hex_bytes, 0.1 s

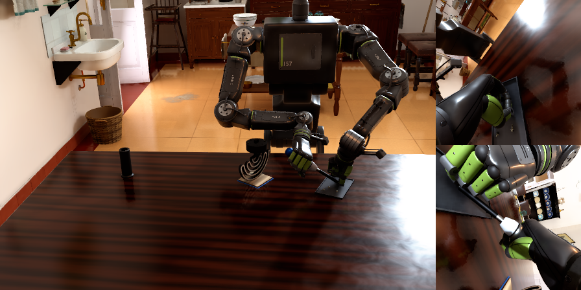R 240 788 1505, -48 81 -35, 24 -26 -93, 0, tips 35 63 103, 20 37 69, 5 35 69, -9 31 65, -22 30 62. L 399 827 1498, -18 98 -7, -15 -10 -98, 0, tips 18 -42 106, 19 -51 107, 7 -45 63, -10 -43 56, -22 -42 51. Base. Camera 828, -1 40 92, 100 4 0

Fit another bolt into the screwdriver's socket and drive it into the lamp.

8068007FF800800800FFF800800800800800800800800800800800800800800800800800800800800800FF4800800800800800800800800800800800800800800800800800800
